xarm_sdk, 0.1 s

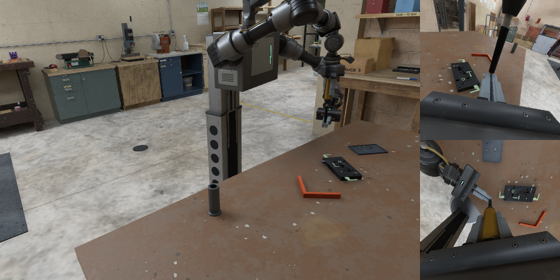R 466 10 308, 0 0 -100, 87 -50 0, 28. L 464 20 147, 17 -96 -22, -99 -17 0, 3. Base. Camera 857 -1283 624, -60 70 -39, 77 63 -5
right.set_servo_cartesian([465.7, 10.0, 308.3, 179.7, -0.1, 59.9])
right.set_gripper_position(216)
left.set_servo_cartesian([464.2, 20.4, 147.1, -179.6, -77.3, -80.5])
left.set_gripper_position(21)
base.move(0.0, 0.0, 0.0)

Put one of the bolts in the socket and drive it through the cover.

right.set_servo_cartesian([465.4, 10.1, 307.6, 179.8, 0.0, 59.9])
right.set_gripper_position(0)
left.set_servo_cartesian([463.8, 19.6, 152.0, -179.5, -77.6, -80.6])
left.set_gripper_position(0)
